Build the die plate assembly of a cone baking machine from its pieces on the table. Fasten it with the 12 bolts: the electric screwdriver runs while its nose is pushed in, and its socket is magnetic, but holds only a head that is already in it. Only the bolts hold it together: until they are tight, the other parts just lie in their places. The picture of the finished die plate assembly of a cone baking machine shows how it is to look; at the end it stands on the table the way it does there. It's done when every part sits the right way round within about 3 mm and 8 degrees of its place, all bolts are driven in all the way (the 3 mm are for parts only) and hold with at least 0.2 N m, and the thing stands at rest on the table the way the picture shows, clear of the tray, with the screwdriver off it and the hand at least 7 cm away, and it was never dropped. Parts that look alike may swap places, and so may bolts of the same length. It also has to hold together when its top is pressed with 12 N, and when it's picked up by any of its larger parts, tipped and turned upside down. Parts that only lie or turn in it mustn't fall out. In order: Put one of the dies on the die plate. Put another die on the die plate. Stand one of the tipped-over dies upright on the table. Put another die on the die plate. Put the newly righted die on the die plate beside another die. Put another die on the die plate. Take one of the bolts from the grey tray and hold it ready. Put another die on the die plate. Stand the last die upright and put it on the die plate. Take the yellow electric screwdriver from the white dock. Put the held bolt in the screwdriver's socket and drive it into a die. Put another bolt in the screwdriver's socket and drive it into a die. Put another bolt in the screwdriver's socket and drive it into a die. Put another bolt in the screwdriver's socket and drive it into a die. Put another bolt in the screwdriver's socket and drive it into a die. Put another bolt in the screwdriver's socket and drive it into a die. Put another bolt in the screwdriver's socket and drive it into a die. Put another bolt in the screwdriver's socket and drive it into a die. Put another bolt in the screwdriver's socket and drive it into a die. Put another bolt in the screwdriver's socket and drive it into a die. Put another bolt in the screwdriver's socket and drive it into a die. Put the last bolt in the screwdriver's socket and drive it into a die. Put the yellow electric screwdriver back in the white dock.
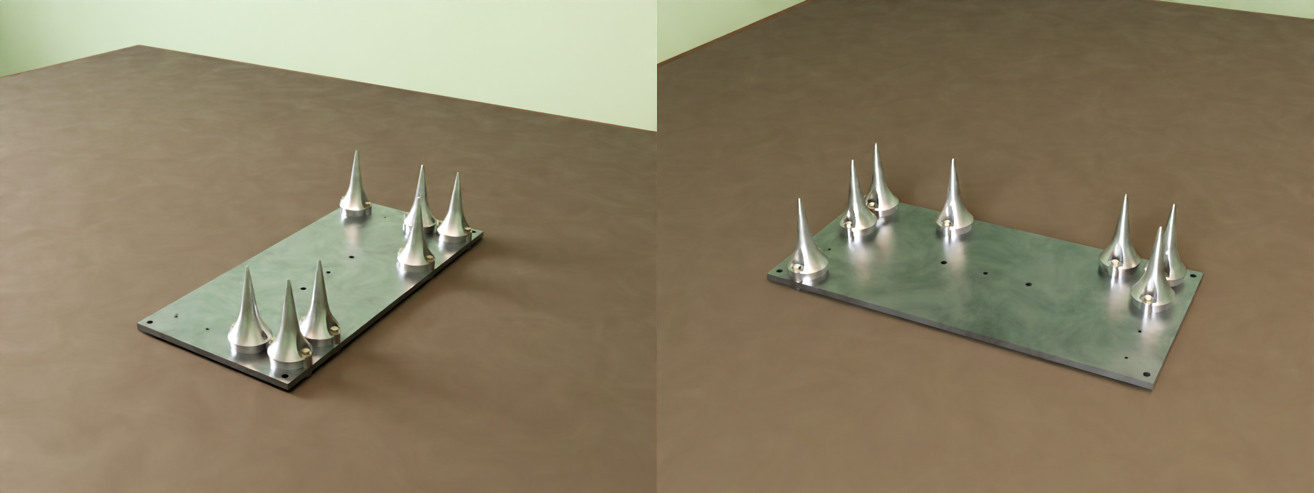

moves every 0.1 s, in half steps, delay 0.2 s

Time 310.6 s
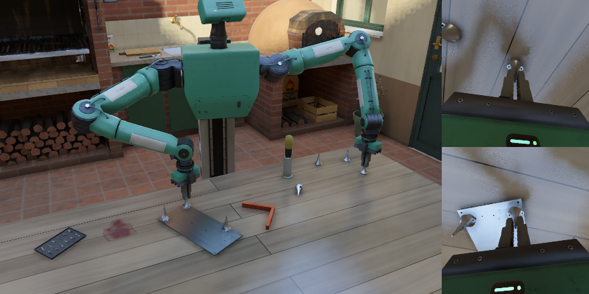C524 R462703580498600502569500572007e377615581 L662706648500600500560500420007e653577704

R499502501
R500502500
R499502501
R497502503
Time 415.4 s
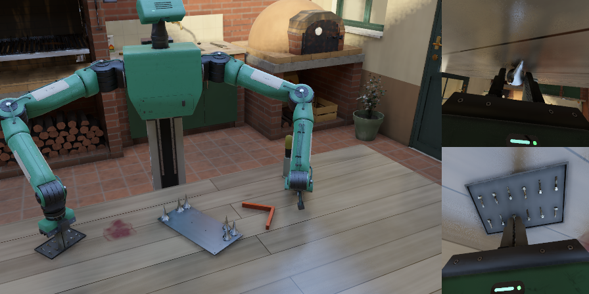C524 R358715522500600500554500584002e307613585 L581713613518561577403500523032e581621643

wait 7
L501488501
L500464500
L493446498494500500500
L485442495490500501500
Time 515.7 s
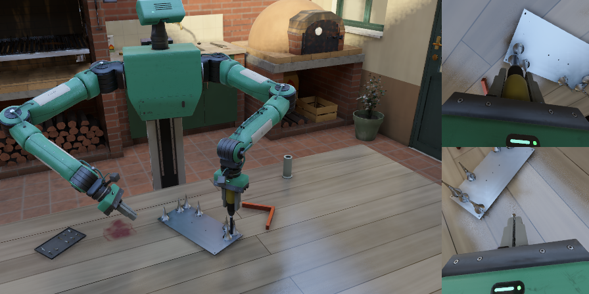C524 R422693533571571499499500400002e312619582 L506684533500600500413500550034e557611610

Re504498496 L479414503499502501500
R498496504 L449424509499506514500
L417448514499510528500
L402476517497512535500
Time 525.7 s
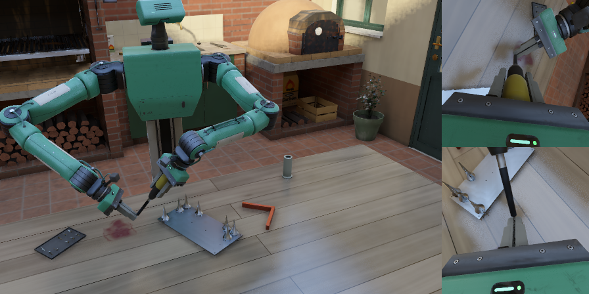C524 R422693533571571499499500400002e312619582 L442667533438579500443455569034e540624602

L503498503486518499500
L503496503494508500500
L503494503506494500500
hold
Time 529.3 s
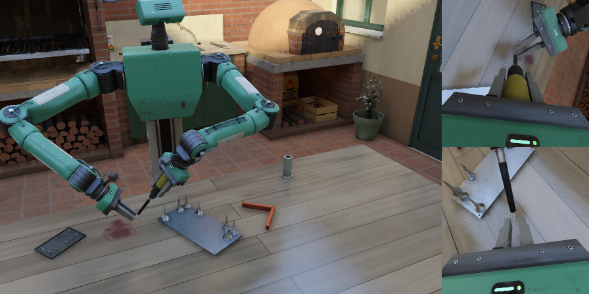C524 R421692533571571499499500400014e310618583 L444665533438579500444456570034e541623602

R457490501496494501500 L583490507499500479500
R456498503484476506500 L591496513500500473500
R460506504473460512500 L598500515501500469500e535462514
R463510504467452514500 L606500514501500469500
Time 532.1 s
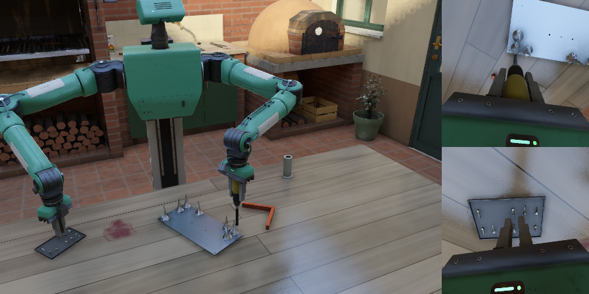C524 R353710533500600501539499592012e297612595 L511678539499600499428500569034e564608616

hold
hold
hold
hold
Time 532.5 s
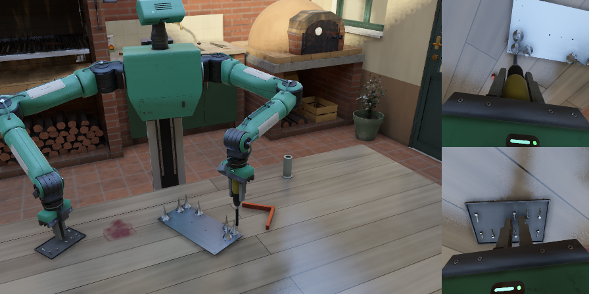C524 R353713533500600501540499592012e298613594 L511678539499600499428500569034e564609616

hold
hold
hold
hold
hold
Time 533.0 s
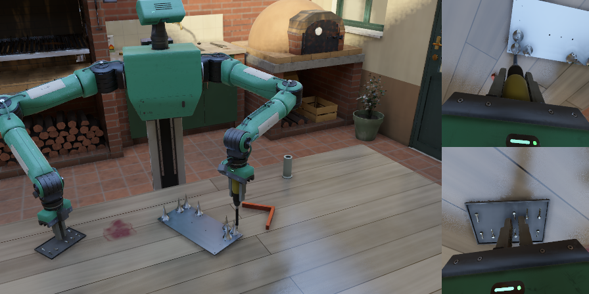C524 R353713533500600501540499592012e298613594 L511678539499600499428500569034e564608616

hold
hold
hold
hold
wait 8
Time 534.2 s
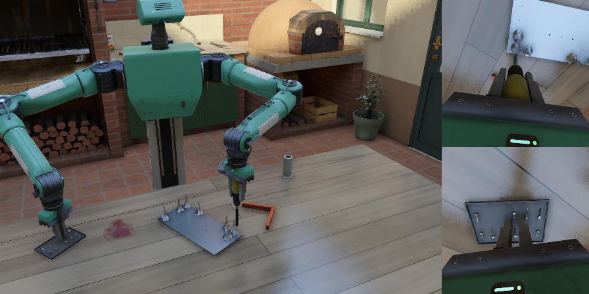C524 R353713533500600501540499592012e298613594 L511678539499600499428500569034e564609616

hold
hold
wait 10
R500498503499504501500 L500498500
R501500501499512501500 L499498499
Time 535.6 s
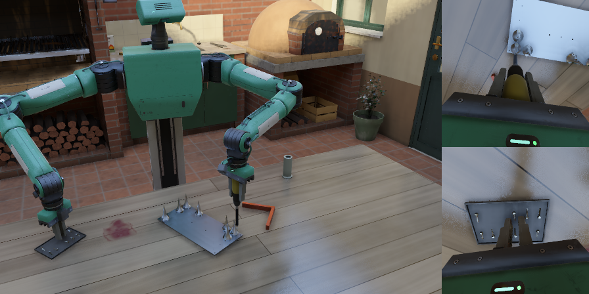C524 R353713533500600501540499592012e298613594 L511678539499600499428500569034e564609616

R501502501500514500500 L499498499
R500506500 L500498500
R501506501 L501500501e496496496
R503506503
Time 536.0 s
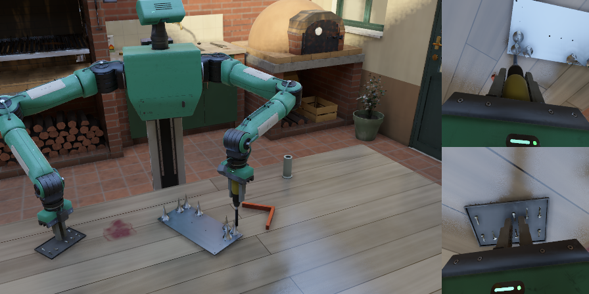C524 R353714533500600500546500589012e298613594 L511678538499600499428500569034e564609615

R503504503 L501498504
R500504503 L501500504
R500502503 L501502501
L501504501
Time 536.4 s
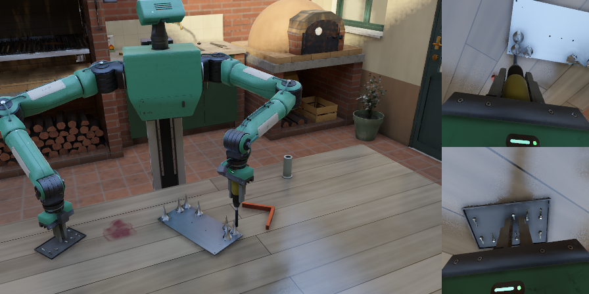C524 R353715533500600500546500589012e299614593 L511679538499600499428500569034e564608615

hold
hold
L501498501
hold
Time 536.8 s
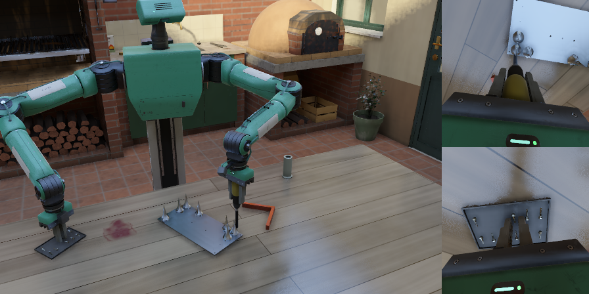C524 R353715533500600500546500589012e299614593 L511680538499600499428500569034e563609615

R500502503500502500500
hold
R500502503500500500500
hold
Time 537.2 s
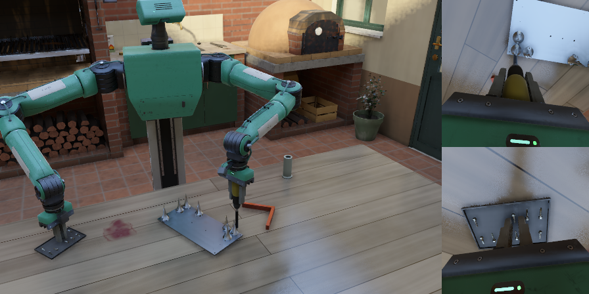C524 R353715533500600500547500588012e299614593 L511680538499600499428500569034e563609615

R500502503500500500488
L499498501
L499504501
L500506503
L500506503
L500506503
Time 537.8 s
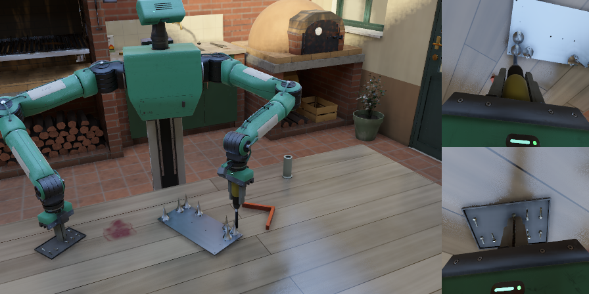C524 R353715533500600500547500588002e299614593 L511681538499600499428500569034e563610615

L501508501
L501510501
L500510503
L500510503
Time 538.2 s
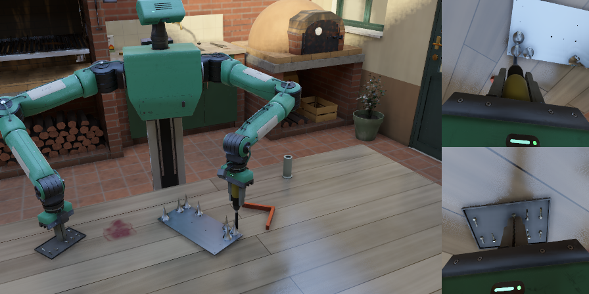C524 R353715533500600500547500588002e299614593 L511682538499600499428500569034e563610615

hold
hold
L501508504
hold
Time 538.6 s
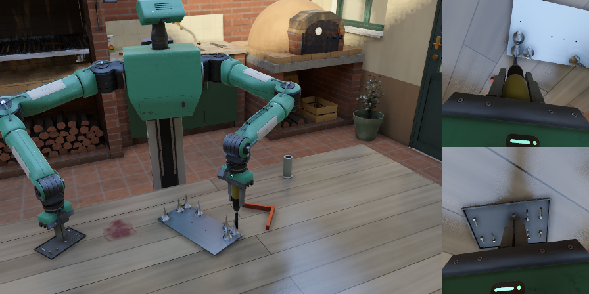C524 R353715533500600500547500588002e299614593 L511682538499600499428500569034e563610615

hold
L501508501
hold
hold
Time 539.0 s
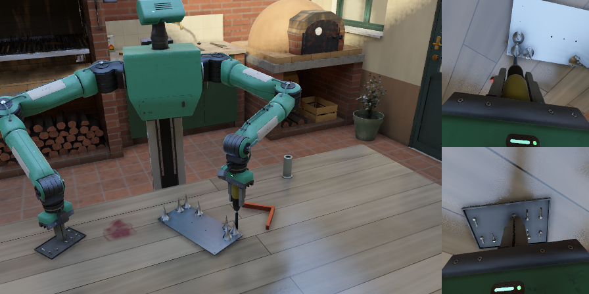C524 R353715533500600500547500588002e299614593 L511683538499600499428500569034e563610615

hold
R500498503
R506482503
R514462503500502500500
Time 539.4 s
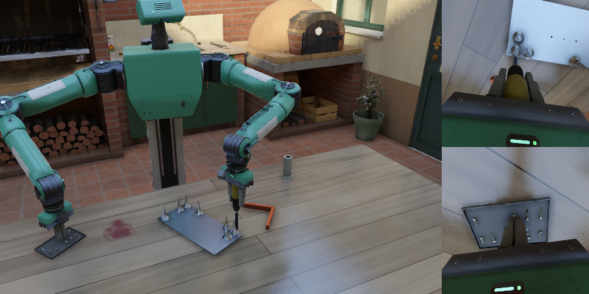C524 R353715533500600500547500588002e299614593 L511683538499600499428500569034e563610615

R527460502503514497500
R538472503506530492500 L501506504
R544482503510546488500
R542486504512556486500
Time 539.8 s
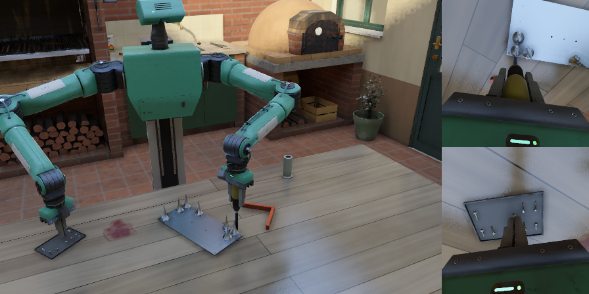C524 R356710533501600501551499586002e298612593 L511683538499600500428500569034e563610615

R545488505510560485500e509502489
R549488503512562483500 L500508503
R554484502512562483500
R558484501512562483500
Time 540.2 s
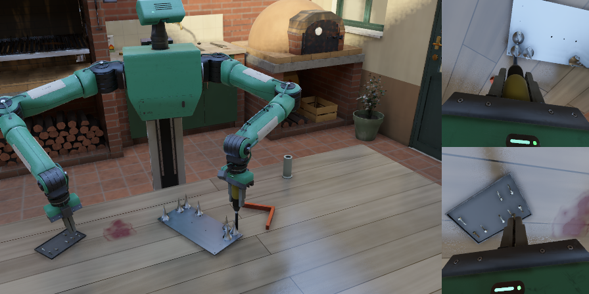C524 R365707534513599506580486559002e300613592 L511683538499600500428499569034e563611615

R558486501512562483500
R558486501512562483500 L503508503
R558486501513560485500
R559484499513560485500
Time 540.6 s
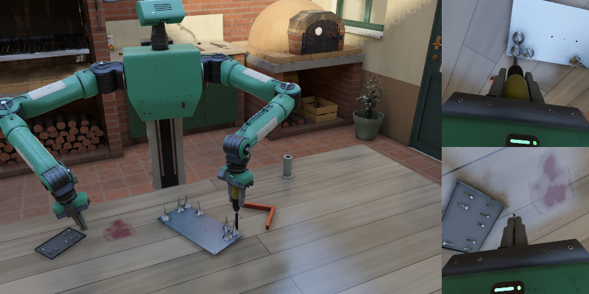C524 R378704533528596505595471514002e301615591 L511683538499600500428500569034e563611615

R559484502522558485500e516504485 L500508503
R558484506530554486500
R556486505535552484500
R558488504535552484500
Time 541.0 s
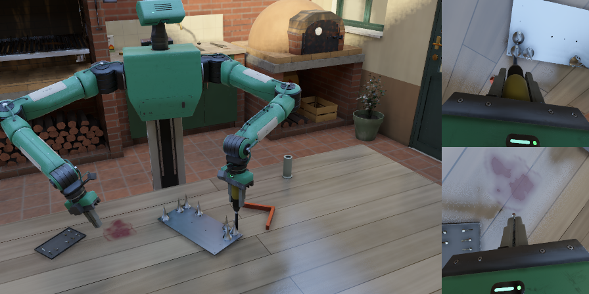C524 R390701533541591502586462467002e303616589 L511683538499600499428500569034e563611615

R557486502535552484500
R555486504535552484500
R558486504535552484500
R559484502535552484500 L501508501
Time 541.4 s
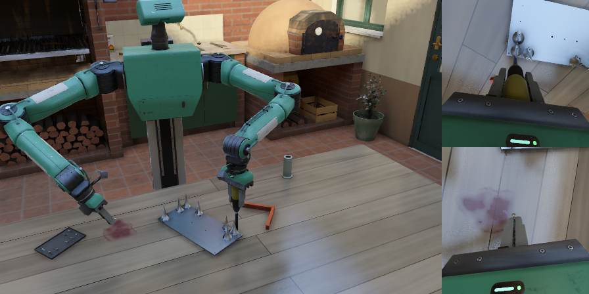C524 R403698534553585506560468427002e307618586 L511683538499600499428500569034e563611615

R557482502533552483500
R552482501532550484500e513502488
R545486502527540488500
R534488501520530492500
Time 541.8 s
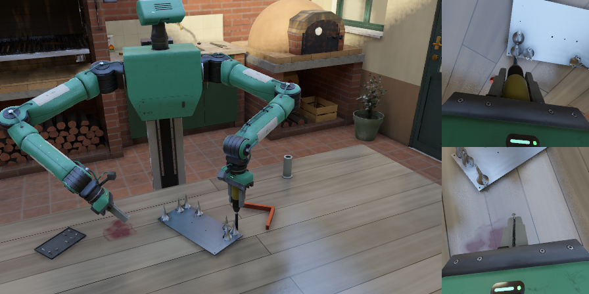C524 R415695534565576504523485404002e309621584 L511684538499600500428500569034e563611615

R518492502510516493500
R504498502503504497500
R499500501
hold
